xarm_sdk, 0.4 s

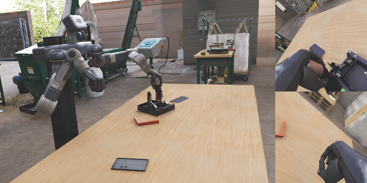R 383 -320 256, 0 1 -100, 100 0 0, 0, tips 16 44 106, 19 50 107, 6 43 71, -10 41 63, -21 39 58. L 525 261 159, 0 -1 -100, -64 -77 1, 28, tips 15 -25 124, 24 -68 125, 6 -69 125, -10 -40 64, -21 -39 58. Base. Camera 1099 -1510 580, -37 90 -23, 93 36 -6
right.set_servo_cartesian([382.9, -320.5, 255.8, -179.7, -0.4, 89.9])
right.set_gripper_position(0)
right.move_thumb(15.6, 43.8, 106.4)
right.move_index(19.4, 50.1, 107.5)
right.move_middle(6.5, 43.1, 71.3)
right.move_ring(-9.9, 40.6, 63.4)
right.move_little(-21.3, 39.0, 57.8)
left.set_servo_cartesian([524.8, 260.6, 159.5, 179.5, -0.1, -39.9])
left.set_gripper_position(248)
left.move_thumb(14.9, -25.5, 124.2)
left.move_index(23.9, -68.2, 125.5)
left.move_middle(6.2, -68.8, 124.8)
left.move_ring(-9.9, -40.2, 63.7)
left.move_little(-21.1, -39.0, 57.7)
base.move(0.0, 0.0, 0.0)

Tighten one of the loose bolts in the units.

right.set_servo_cartesian([383.2, -320.6, 255.5, -179.7, -0.3, 89.9])
right.move_thumb(17.8, 46.0, 105.3)
right.move_index(19.7, 48.2, 106.4)
right.move_middle(6.2, 43.4, 71.0)
right.move_ring(-9.9, 40.5, 62.7)
right.move_little(-21.2, 39.0, 57.9)
left.set_servo_cartesian([524.6, 260.6, 158.0, 179.4, 0.0, -39.9])
left.set_gripper_position(110)
left.move_thumb(16.9, -45.7, 118.2)
left.move_index(22.0, -57.1, 122.4)
left.move_middle(6.0, -59.7, 121.7)
left.move_ring(-9.8, -40.2, 59.4)
left.move_little(-20.4, -39.0, 54.5)
